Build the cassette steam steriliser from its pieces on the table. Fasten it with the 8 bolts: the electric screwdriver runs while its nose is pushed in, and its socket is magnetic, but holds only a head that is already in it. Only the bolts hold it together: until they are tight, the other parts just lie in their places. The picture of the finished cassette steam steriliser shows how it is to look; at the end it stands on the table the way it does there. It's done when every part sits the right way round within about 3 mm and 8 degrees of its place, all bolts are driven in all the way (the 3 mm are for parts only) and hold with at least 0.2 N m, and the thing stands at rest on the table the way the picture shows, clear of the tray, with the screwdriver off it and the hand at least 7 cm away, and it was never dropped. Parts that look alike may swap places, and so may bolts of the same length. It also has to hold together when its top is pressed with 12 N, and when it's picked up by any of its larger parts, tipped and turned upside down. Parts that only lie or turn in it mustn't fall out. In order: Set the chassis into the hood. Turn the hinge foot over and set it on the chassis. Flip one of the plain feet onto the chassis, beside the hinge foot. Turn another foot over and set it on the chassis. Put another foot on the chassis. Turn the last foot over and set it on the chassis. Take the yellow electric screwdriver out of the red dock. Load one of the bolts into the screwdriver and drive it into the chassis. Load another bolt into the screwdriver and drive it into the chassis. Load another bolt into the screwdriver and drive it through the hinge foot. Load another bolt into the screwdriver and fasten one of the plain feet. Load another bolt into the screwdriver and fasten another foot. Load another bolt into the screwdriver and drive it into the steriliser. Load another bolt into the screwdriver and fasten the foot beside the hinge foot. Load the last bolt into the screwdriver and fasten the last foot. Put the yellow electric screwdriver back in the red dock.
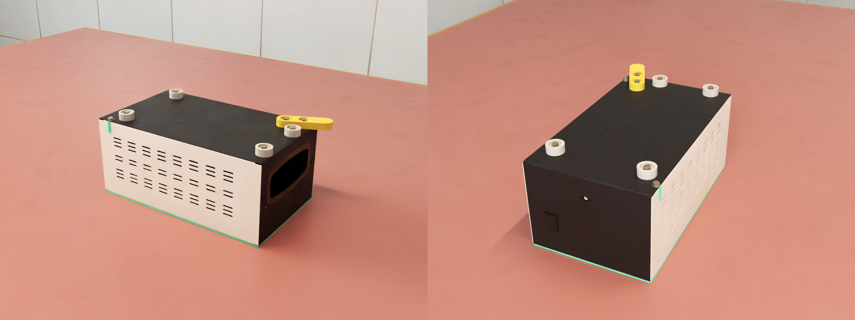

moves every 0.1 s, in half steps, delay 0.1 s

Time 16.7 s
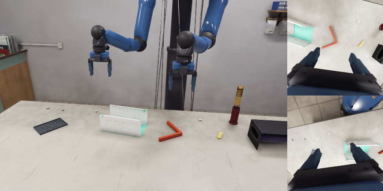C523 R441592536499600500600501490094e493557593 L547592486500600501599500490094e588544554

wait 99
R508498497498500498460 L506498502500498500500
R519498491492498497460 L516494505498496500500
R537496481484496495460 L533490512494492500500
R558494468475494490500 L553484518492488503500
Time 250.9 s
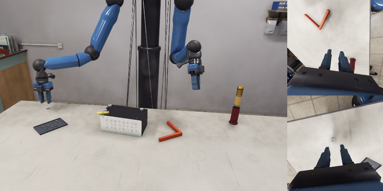C523 R353639543498600500600502491034e417572589 L574604520506590457557532576025e557582617

hold
hold
hold
hold
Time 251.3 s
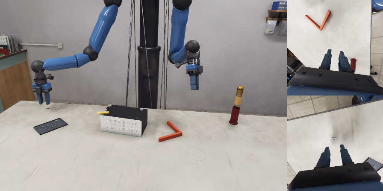C523 R351641542499600500600501491034e416572589 L572604518507590458557531576025e557582617

hold
hold
hold
hold
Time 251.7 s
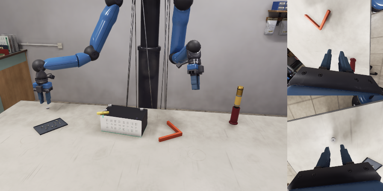C523 R352640543499600500600501491034e417572589 L573604519507590457557532576025e557582617

hold
hold
hold
hold
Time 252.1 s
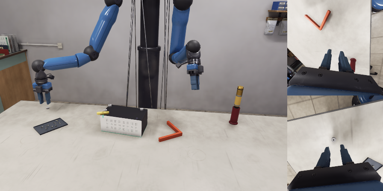C523 R352640543499600500600501491034e417572589 L573604519507590457557531576025e557582617

hold
hold
hold
hold
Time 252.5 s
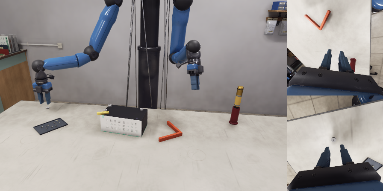C523 R352640542499600500600501491034e417572589 L573604519507590457557531576025e557582617

hold
hold
hold
hold
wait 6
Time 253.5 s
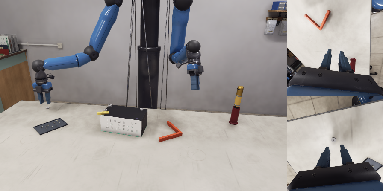C523 R352640542499600500600501491034e417572589 L573604519507590457557531576025e557582617

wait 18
R500500500500500500496
R500502504
R501508508
R501516514
R503524520
R503528520
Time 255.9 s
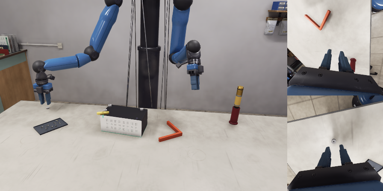C523 R352642544499600500600501491030e417572589 L573604519507590457557531576025e557582617

R501528516
R501524510
R500516506
R500508502
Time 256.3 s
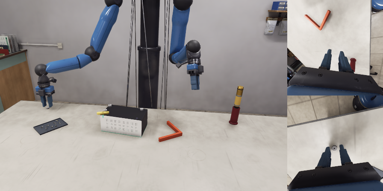C523 R352648548499600500600501491030e417573591 L573604519507590457557531576025e557582617

hold
hold
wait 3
R498504500
R496508500
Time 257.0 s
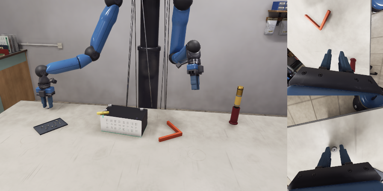C523 R352649548499600500600501491030e417573591 L573604519507590457557531576025e557582617

R498506500
R500504500
hold
R500502500
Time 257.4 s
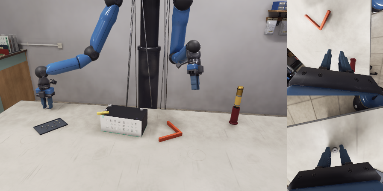C523 R352651548499600500600501491030e417573591 L573604519507590457557531576025e557582617

R500504500
R500504500
R500504500
hold
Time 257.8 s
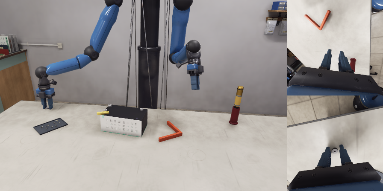C523 R352651548499600500600501491030e416572590 L573604519507590457557532576025e557582617

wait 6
R498500500
R498496500
hold
hold
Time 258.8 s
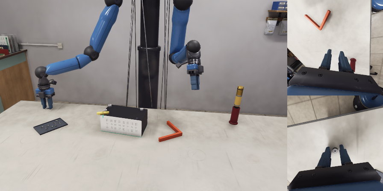C523 R352651548499600500600501491030e416572590 L573604519507590457557531576025e557582617

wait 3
R500498500
R500496500
R500494500
hold
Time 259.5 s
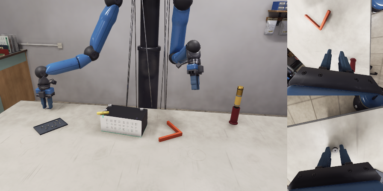C523 R352651548499600500600501491030e417573591 L573604519507590457557531576025e557582617

hold
hold
hold
R500500500500500500495
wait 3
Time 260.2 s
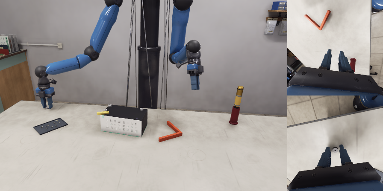C523 R352650548499600500600501491030e417573591 L573604519507590457557531576025e557582617

R500500502500500500495
hold
R500500500500500500495
hold
